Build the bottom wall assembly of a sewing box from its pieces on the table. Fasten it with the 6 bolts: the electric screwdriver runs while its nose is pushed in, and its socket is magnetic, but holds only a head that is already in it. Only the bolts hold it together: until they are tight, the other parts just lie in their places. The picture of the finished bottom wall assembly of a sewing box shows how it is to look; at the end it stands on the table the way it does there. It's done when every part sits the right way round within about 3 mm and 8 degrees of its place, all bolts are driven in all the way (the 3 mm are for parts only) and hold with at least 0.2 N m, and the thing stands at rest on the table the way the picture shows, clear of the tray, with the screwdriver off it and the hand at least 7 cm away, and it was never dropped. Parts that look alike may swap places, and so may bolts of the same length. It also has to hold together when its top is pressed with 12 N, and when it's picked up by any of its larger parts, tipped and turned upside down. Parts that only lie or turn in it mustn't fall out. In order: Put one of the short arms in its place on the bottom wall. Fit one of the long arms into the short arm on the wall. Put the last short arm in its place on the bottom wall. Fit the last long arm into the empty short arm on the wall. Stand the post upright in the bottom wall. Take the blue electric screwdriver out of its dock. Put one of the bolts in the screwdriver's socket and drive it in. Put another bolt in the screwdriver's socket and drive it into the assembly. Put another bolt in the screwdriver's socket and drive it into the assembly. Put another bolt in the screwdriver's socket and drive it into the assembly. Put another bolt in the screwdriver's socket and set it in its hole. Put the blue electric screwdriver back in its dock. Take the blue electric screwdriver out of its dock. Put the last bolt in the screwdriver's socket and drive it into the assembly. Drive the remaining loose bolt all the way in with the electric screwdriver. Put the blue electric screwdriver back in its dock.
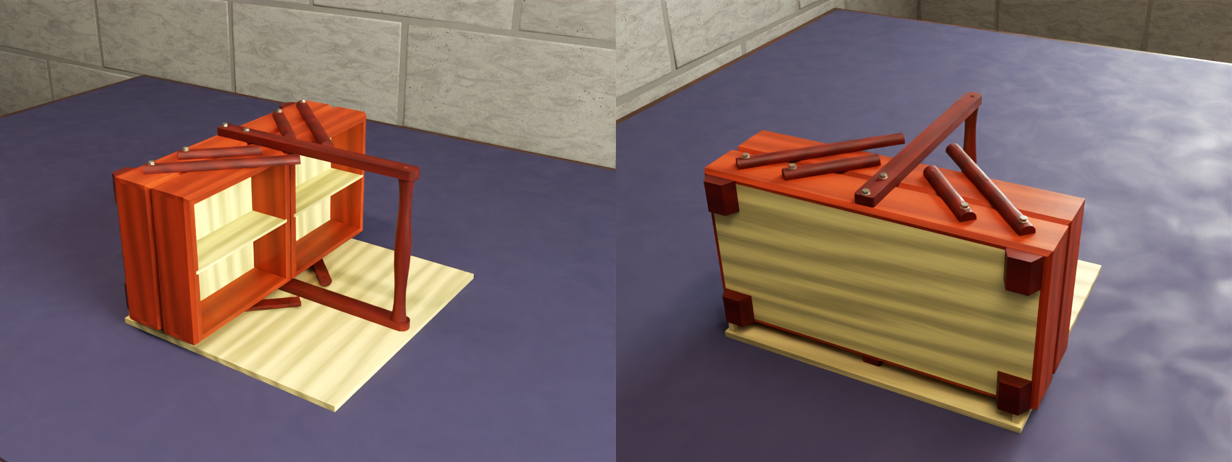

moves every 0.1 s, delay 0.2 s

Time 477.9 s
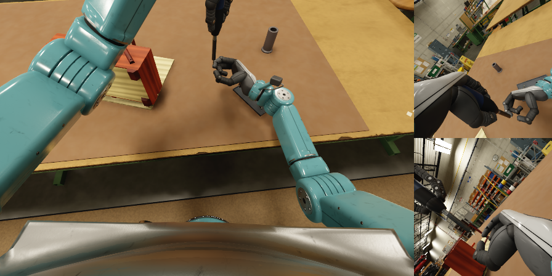C562 R502596360402485490490500600004t518533606i518561608m507543574e562601270 L504561363496600504455502411025t516482624i524442625m506443625e445556308

hold
hold
hold
hold
hold
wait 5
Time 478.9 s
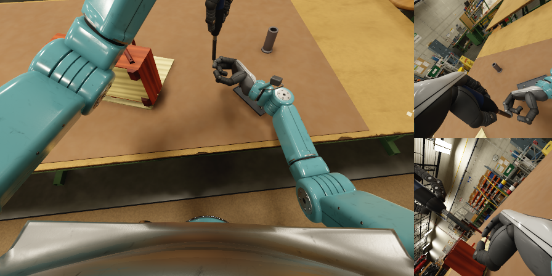C562 R502596360402485490490500600004t518533606i518561608m507544574e562601270 L504561363496600504455502411025t516482624i524442625m506443625e445556308

hold
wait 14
Lt499485497
hold
hold
hold
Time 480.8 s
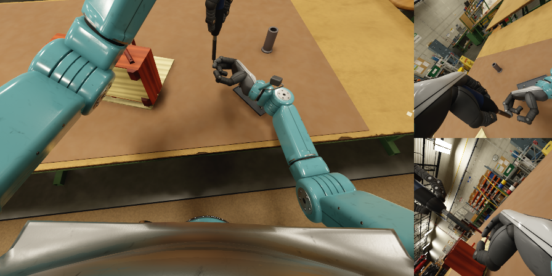C562 R502596360402485490490500600004t518533606i518561608m507544574e562601270 L504561363496600504455502411025t516482624i524442625m506443625e445556308

hold
hold
Lt500485498
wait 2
R503501500 L498494500e495494501
R507502499 L494487500e489487503
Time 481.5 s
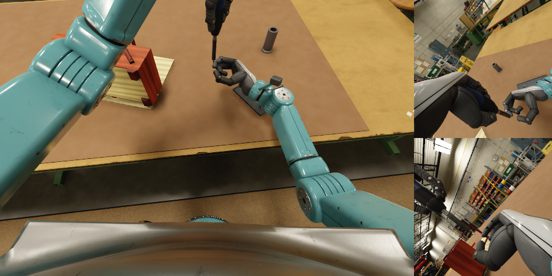C562 R502596360402485490490500600004t518533606i518561608m507544574e562601270 L504561363496600504455502411025t516482624i524442625m506443625e445556308

R514504497i500501499 L484478500500501499500e479479505
R523507495 L472472500500502500500e466473505
R528507494501499497500i500501500 L463471500500502500500e458471503
R529505493502497493500 L459477500e458477499
R527501492502496489500e533495498 L458485500499501500500
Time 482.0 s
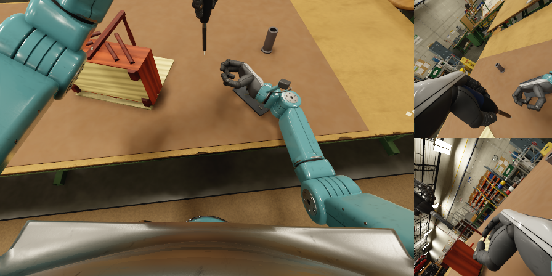C562 R510599359401486490490500599005t518533606i518562607m507544574e567602268 L494551363496600505453502412025t516482624i524442625m506443625e432545310

R525498491503496485500 L458492500500502500500
R523496491504495483500 L458497501
R522496492504495482500 L458500501499501500500
R523496492504495482500 L458501501499501500500
R522495491504495482500 L458500500
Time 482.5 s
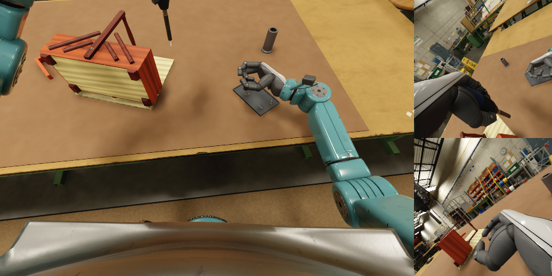C562 R522600354402510483483498598005t518533606i518562608m507544574e581599267 L474547363497600505451503413025t516482624i524442625m506443625e417543308

R522495490504495483500 L458499500500501500500
R521495490504494483500 L458498501e473499487
R521495491504494482500 L458499502500501500500
R521495491505495482500 L458499501500501501500
R521496490505495482500 L459499501499501501500
